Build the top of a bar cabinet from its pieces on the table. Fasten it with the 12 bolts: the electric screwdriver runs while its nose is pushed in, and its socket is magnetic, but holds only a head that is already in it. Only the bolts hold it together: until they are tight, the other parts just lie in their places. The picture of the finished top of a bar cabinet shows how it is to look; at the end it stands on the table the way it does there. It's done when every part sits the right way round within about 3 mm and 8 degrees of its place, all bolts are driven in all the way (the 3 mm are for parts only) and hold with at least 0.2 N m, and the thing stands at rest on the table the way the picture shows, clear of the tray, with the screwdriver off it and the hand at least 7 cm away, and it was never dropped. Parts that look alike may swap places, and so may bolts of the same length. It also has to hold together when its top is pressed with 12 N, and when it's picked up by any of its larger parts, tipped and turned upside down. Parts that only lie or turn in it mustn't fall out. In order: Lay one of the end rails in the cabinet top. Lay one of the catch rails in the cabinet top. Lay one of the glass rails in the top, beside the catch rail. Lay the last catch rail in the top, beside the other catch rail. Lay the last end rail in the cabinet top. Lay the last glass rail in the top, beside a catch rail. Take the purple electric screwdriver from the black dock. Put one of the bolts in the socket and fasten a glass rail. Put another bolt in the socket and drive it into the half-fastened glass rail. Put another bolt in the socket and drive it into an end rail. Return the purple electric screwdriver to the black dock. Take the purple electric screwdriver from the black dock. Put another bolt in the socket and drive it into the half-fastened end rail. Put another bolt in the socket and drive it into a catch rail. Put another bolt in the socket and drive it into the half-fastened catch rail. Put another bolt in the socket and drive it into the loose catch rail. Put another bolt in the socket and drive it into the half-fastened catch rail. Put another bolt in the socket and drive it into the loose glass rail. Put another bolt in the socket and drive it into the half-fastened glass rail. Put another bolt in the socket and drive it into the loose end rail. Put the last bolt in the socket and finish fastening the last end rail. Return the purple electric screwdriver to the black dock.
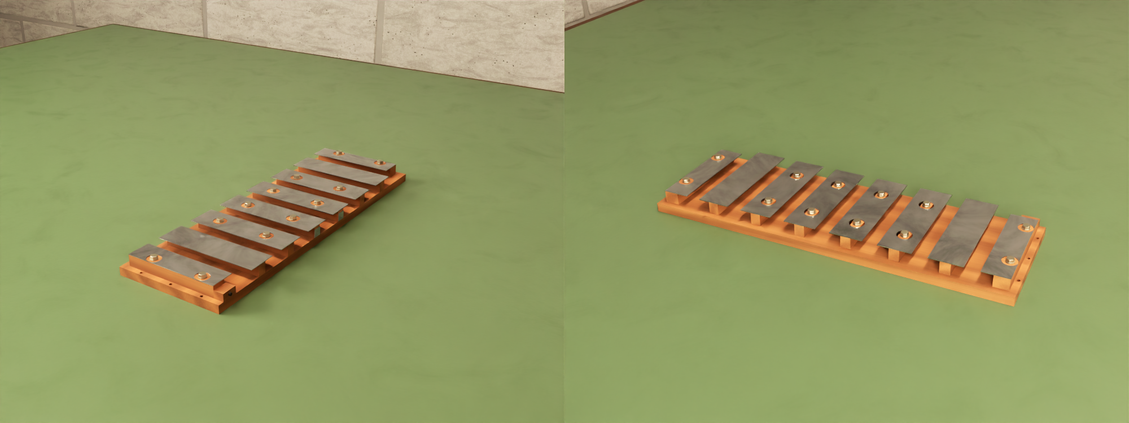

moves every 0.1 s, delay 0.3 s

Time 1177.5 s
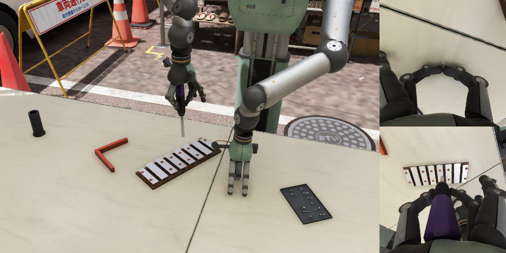C533 R492648506500600500575500566021t500479644i523577645m500518645r477578645e455543562 L539703480494600501507500600000t500509629i523397629m500493630r477397629e607606507

L502496501i500506505m500504498r500505505
L501493501i500506505r500506505
L501489501t500497498i500506505m500505497r500506505
L501486501t500496498i500506505m500506497r500506505
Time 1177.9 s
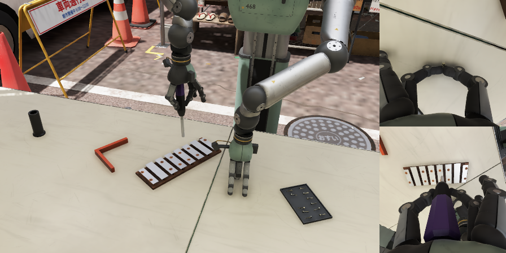C533 R492648506500600500575500566021t500479644i523577645m500518645r477578645e455543562 L539702480494600501507500600000t500509628i523400632m500494630r477399630e607605507

L501485501i500507505r500507505
L501487501r500506504
L502492501r500504503
Li500503502r500505503
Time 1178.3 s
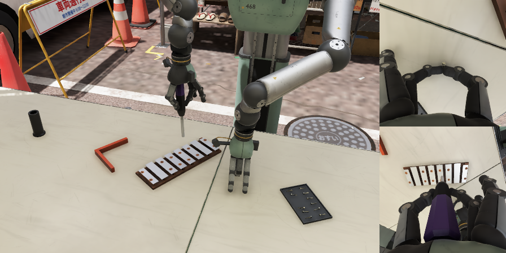C533 R492648506500600500575500566021t500479644i523577645m500518645r477578645e455543562 L539698480494600501507500600000t500508628i523407637m500494630r477406636e609603505

Li500504502
Lm500506496r500502501
Lr500502501
Li500504502r500503501
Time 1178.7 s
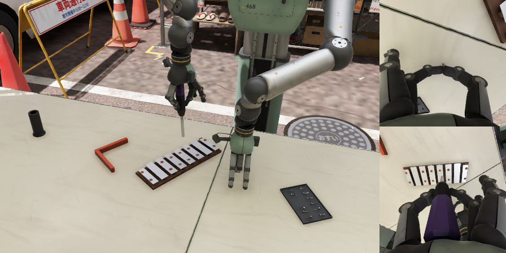C533 R492648506500600500575500566021t500479644i523577645m500518645r477578645e455543562 L539695480494600501507500600000t500508628i523412641m500494630r477413641e609603505

Li500504502
Li500504502r500503501
Lt500498499m500504498r500503501
Li500498499r500499499
Li500496497r500496498
Li500495497r500495497
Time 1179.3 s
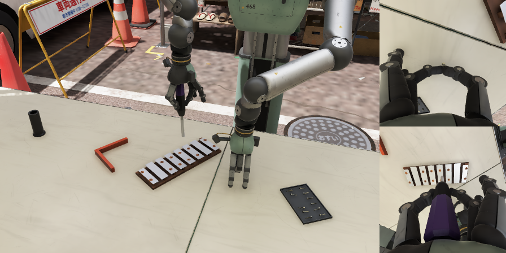C533 R492648506500600500575500566021t500479644i523577645m500518645r477578645e455543562 L539695480494600501507500600000t500508628i523419644m500494630r477419643e609603505

Li500496497r500496498
Li500497498r500497498
Li500498499m500504498
hold
Li500499500r500499500
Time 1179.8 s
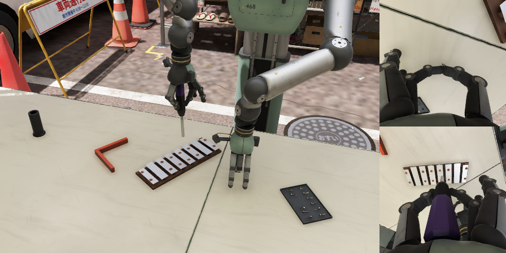C533 R492648506500600500575500566021t500479644i523577645m500518645r477578645e455543562 L539695480494600501507500600000t500508628i523414640m500495630r477414640e609603505

Lt500497499
hold
hold
hold
Lm500505497
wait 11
Lr500501500
Li500501500
Li500501501
Li500501501r500501501
hold
hold
hold
hold
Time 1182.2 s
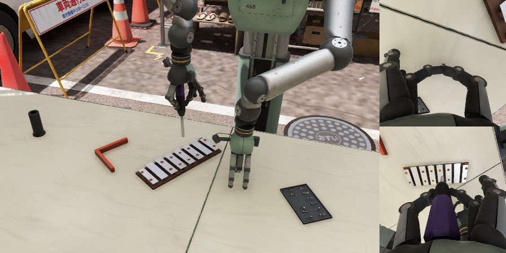C533 R492648506500600500575500566021t500479644i523577645m500518645r477578645e455543562 L539695480494600501507500600000t500507629i523414641m500495630r477414641e609603505

Lt500498499
hold
hold
hold
hold
hold
hold
Lr500501500
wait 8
R503498500 L501497500500500501500
R507497497500499501500 L501492500500500504500
R513495493501496501500 L503488499500499511500
R519494489501494501500 L506486498500499521500
R524494486501493501500 L509487497501498531500
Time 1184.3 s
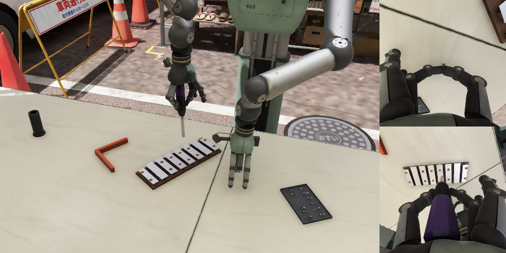C533 R493648505500600500575500566021t500479644i523577645m500518645r477578645e456543561 L539694480492600501507500600000t500507629i523414641m500495630r477415641e611603504

R526494486501493501500 L512489496502497540500e591535522
R527494486501492501500 L513491494502497546500
R527495485502492501500 L512493493502498549500
R526496484502492501500 L510494492502498551500
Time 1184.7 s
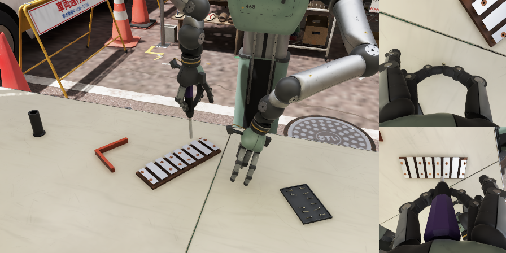C533 R502646499499600502568499573021t500479644i523577645m500518645r477578645e464542553 L541689478451587501504501600000t500507629i523414641m500495630r477415641e644612508

R527496484501491501500 L509496492501497548500
R529494484501491501500 L508498494501498542500m500505497
R530492484502491501500e538497482 L506498498501499532500t500497498i500502501m500506496r500502501
R529492484502491500500 L505498500501499521500i500503501r500504502
